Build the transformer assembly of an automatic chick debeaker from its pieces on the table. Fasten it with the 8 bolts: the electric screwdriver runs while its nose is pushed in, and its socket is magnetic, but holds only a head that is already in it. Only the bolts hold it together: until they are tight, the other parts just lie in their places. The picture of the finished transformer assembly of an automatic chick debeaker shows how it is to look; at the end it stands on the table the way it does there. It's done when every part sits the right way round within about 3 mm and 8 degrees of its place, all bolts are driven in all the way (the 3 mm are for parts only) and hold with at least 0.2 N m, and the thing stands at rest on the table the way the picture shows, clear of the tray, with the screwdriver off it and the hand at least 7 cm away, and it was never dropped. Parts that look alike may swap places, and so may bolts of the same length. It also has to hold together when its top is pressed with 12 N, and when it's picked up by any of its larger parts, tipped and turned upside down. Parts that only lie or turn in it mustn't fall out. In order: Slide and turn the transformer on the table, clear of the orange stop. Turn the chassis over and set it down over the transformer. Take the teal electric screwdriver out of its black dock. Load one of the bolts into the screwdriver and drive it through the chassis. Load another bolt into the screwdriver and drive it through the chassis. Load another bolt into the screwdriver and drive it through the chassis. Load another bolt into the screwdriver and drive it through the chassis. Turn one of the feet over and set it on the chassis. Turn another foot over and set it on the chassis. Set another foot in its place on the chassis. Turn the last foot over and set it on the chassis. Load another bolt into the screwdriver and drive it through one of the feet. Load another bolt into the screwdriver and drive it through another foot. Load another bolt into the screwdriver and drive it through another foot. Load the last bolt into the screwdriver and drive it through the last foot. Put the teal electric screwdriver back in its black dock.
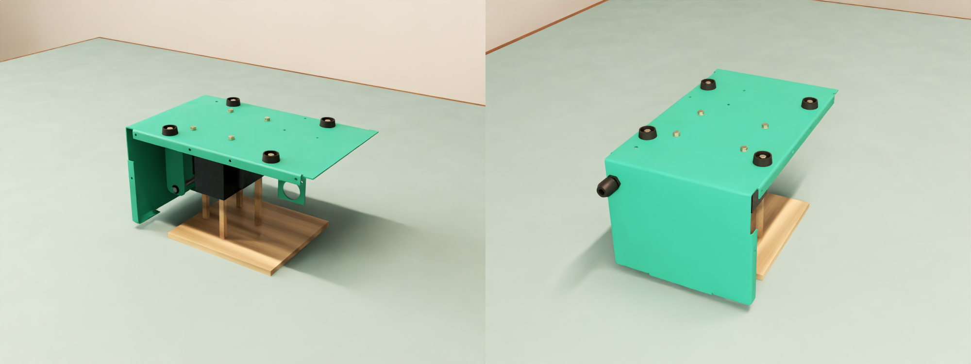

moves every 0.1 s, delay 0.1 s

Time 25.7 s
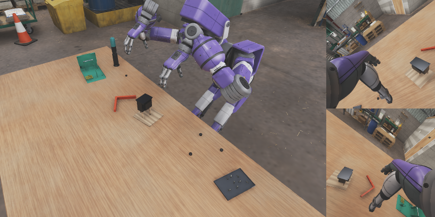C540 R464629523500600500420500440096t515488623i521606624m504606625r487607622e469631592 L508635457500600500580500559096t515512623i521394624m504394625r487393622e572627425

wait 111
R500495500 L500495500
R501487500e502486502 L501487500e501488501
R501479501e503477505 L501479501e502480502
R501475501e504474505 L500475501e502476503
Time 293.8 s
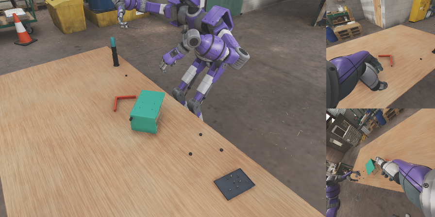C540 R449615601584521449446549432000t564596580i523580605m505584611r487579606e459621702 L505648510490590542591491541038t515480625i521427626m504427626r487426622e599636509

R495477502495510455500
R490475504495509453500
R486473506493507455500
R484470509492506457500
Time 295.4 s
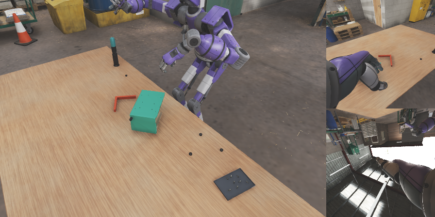C540 R412583620436432464544507410000t564596580i523580605m505584611r487579606e474619721 L505648510490590542591491541038t515480625i521427626m504427626r487426622e599636509

R489530505499499465500
R495531504500498466500
R500533503500497467500
R505533502500497468500
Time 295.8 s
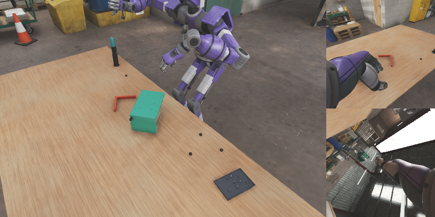C540 R407598622411472463543482411000t564596580i523580605m505584611r487579606e479615724 L505648510490590542591491541038t515480625i521427626m504427626r487426622e599636509

R509532500500497470500e509496506
R513531499502496472500
R515529499505494475500
R515525499510493481500
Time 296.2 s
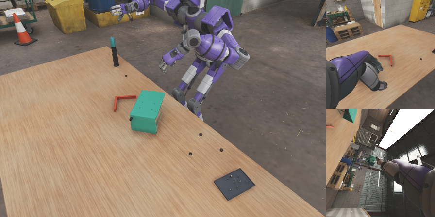C540 R411614622410513458536466413000t564596580i523580605m505584611r487579606e483612727 L505648510490590542591491541038t515480625i521427626m504427626r487426622e599636509

R513519499513493488500e503490501
R510512500514492495500e501490499
R507507500514492500500
R506505501512493502500
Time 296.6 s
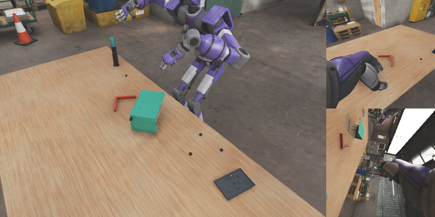C540 R417622622419535453542477412000t564596580i523580605m505584611r487579606e485609728 L505648510490590542591490541038t515480625i521427626m504427626r487426622e599635509

R504503502510494502500
R504503502508495501500e499496499
R503502502507496501500
R502502502505497501500
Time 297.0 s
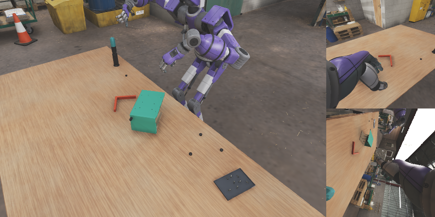C540 R419624622422539451549491414000t564596580i523580605m505584611r487579606e485607727 L505648510490590542591491541038t515480625i521427626m504427626r487426622e599635509

R501501501503498500500
hold
hold
hold
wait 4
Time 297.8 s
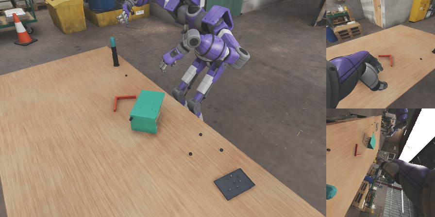C540 R420624623423541451552494415000t564596580i523580605m505584611r487579606e484607727 L505648510490590542591491541038t515480625i521427626m504427626r487426622e599635509

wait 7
Re499509500
Re498514500
Re497513500 Le500500500
Re497510501
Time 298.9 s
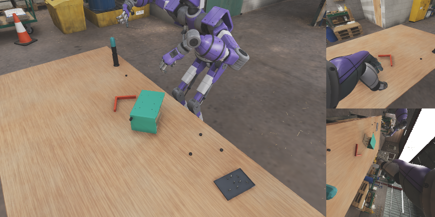C540 R420624623423541451552494415000t564596580i523580605m505584611r487579606e484610727 L505648510490590542591490541038t515480625i521427626m504427626r487426622e599637509

Re498509500
Re498509499
hold
hold
